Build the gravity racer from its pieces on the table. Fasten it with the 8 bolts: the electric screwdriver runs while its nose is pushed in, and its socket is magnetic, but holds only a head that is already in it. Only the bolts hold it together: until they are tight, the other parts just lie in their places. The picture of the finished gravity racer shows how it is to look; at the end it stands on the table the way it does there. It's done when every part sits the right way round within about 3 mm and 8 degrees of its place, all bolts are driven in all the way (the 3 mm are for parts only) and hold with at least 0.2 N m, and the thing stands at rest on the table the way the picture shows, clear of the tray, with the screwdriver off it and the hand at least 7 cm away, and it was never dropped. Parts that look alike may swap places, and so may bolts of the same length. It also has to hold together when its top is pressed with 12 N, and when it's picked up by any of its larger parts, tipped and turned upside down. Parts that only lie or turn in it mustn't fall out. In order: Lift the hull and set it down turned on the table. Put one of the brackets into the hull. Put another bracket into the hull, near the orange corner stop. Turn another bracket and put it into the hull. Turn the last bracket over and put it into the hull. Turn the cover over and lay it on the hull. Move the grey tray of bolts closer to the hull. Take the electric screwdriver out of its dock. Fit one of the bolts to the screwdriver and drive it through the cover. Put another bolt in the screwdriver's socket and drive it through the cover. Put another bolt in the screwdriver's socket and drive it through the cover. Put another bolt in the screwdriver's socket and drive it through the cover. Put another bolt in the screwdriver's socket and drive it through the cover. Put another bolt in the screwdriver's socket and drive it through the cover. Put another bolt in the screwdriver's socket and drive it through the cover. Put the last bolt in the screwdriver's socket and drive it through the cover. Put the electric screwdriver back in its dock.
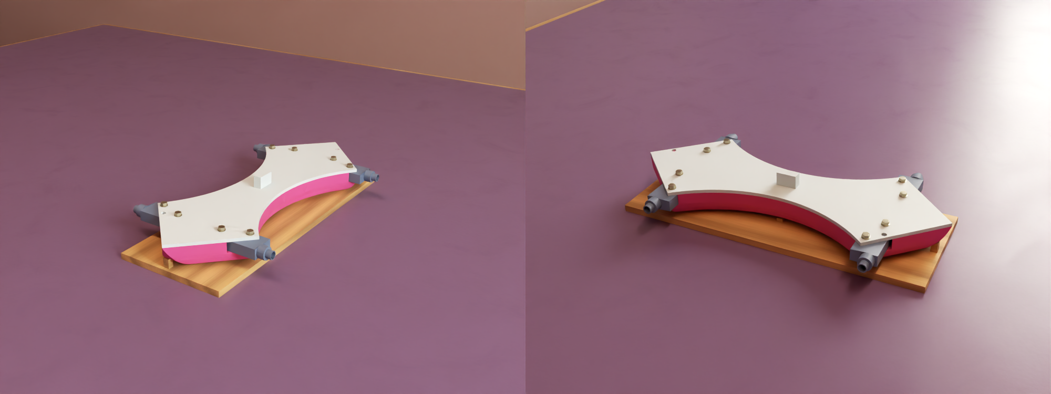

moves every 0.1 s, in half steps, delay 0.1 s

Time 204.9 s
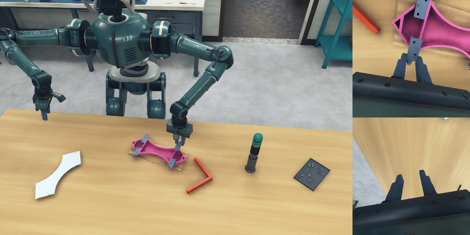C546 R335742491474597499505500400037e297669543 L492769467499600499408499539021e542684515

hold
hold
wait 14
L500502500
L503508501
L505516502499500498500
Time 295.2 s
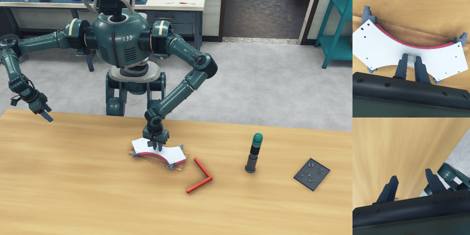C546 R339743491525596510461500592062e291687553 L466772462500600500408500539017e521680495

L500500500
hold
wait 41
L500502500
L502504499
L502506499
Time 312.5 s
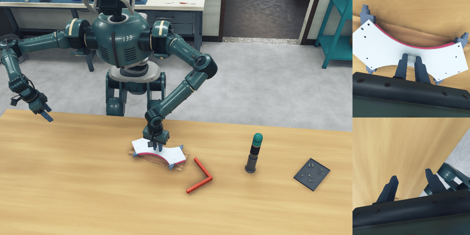C546 R339743491525596510461500592062e291687553 L466773462500600500408500539021e521681495

L500500500
hold
L500498500
L500496500
L500490500
L500476500500500500504
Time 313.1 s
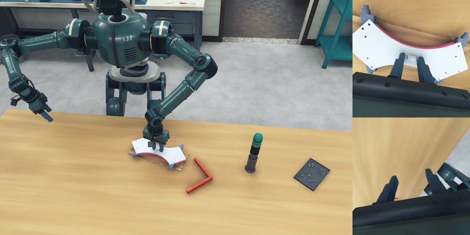C546 R339743491525596510461500592062e291687553 L466773462500600500408500539029e521681495

L502458499500498500507
L509436501502496499500
L518422506506492499514
L529416512509486501500
L539414516511482500519
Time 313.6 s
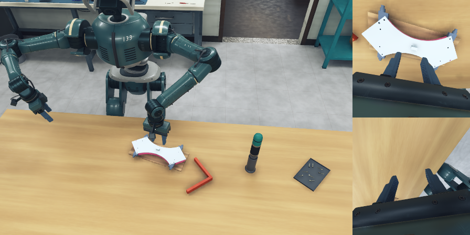C546 R339743491525596510461500592062e291687553 L469757463500600503406499535049e525675499

L543414519513480499500e529468538
Re501496497 L541416520513480499519
L541418520514480496500e523476534
Re501496497 L542418517514480496519
L542420517514480496500
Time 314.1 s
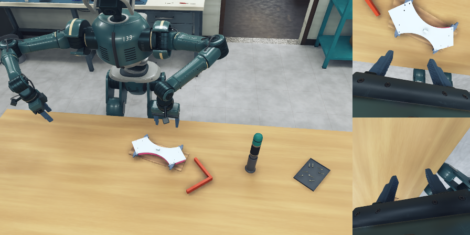C546 R339743491525596510461500592062e291688553 L480734468499599513401497517082e534667509

R499500498500500500500 L541416515512480497518
L542420517514480496500
R500500500 L539424514511482495509
L530444513509486496500
L517464510506492498500
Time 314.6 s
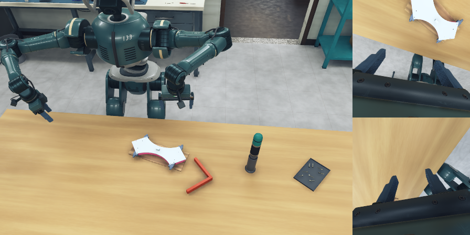C546 R339743491525596511461500592062e291687552 L490712472499597523400499498110e538662516

L506482504504496498500
hold
L500500500
hold
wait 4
B500502500
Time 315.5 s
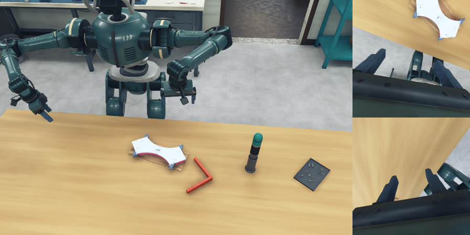C546 R339743491525596510461500592062e291687552 L492708473499597526400500496110e538662517

B500505500
B500507500
B500509500
B500511500
B500514500
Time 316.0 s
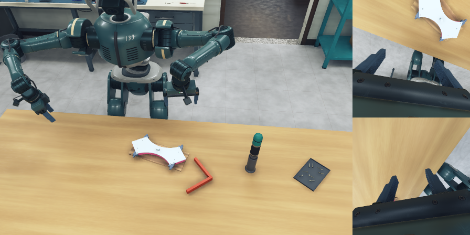C546 R342743490525596510461500592062e294687552 L495708472499597526400500496110e541662517

B500516500
B500518500
B500520500
B500522500
B500523500
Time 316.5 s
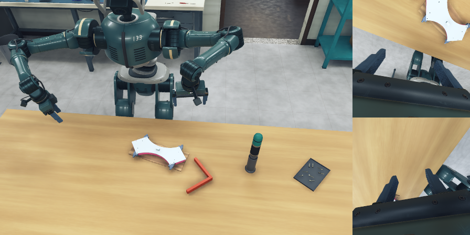C546 R352743489525596510461500592062e303687551 L505708471499597526400500496110e550662516

B500525500
B500527500
B501529500
B501531500
B500533500
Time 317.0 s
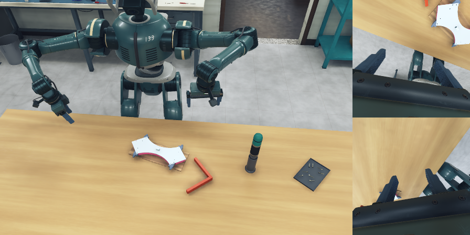C546 R366743487525596510461500592062e317687549 L520708469499597526400500496110e564662514

B500534500
B500534500
B500536500
B500537500
B500538500
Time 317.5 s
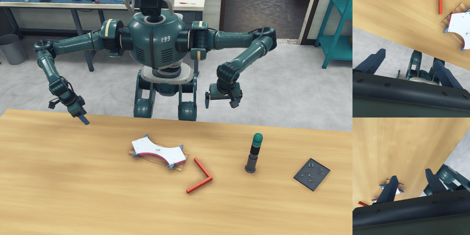C546 R385743484525596510461500592062e335687546 L538708466499597526400500496110e583662511

B500538500
B500539499
B501539499
B501539500
B500540500
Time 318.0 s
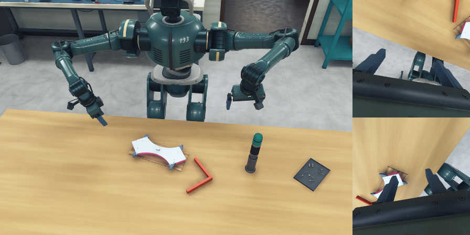C546 R406743482525596510461500592062e356687544 L559708463499597526400500496110e604662508

B500540500
B500540500
B500539500
B500539500
B500539500
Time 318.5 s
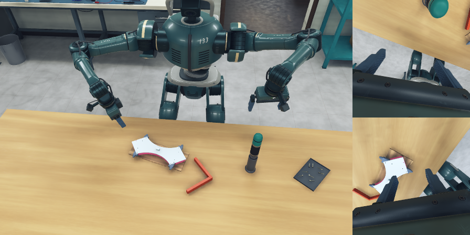C546 R428743479525596510461500592062e378687541 L581708460499597526400500496110e625662505

B500539500
B500538500
B500536500
B500536500
B501535500
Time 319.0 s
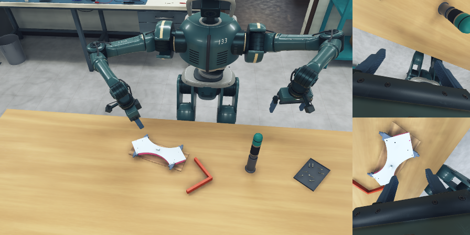C546 R449743476525596510461500592062e399687538 L602708458499597526400500496110e646662503

B501533500
B500532500
L500500500 B500530500
B500529500
B500527500
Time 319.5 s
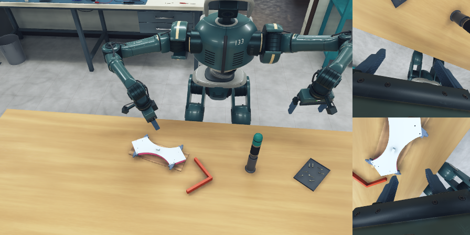C546 R466743473525596510461500592062e417687536 L619708455499597526400500496110e664662500

B500526500
B500524500
B500522500
B500520500
B500518500
